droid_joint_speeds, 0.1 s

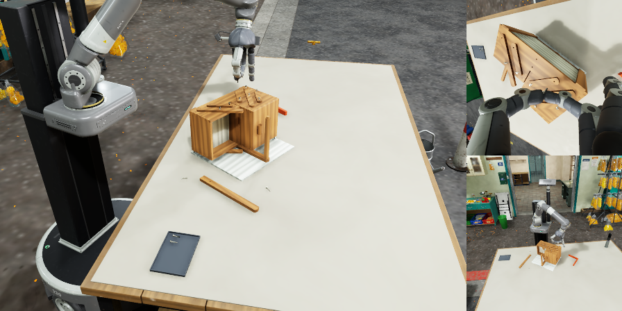R joints -31 33 27 82 -66 105 -74, 489 350 244, 11 -41 -91, -24 87 -42, 0, tips 0 -13 158, 30 113 166, 0 9 159, -30 118 163. Torso joints 676. Base. Camera 1168 -934 855, -40 73 -55, 88 48 0

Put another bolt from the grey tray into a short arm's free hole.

[0.01, 0.06, 0.01, 0.10, 0.04, -0.17, 0.16, 1.00, 0.000, 0.000, 0.000, 0.000, 0.000, 0.000, 0.000, 0.000, 0.000, 0.000, 0.000, 0.000, 0.000, 0.000, 0.000, 0.00]
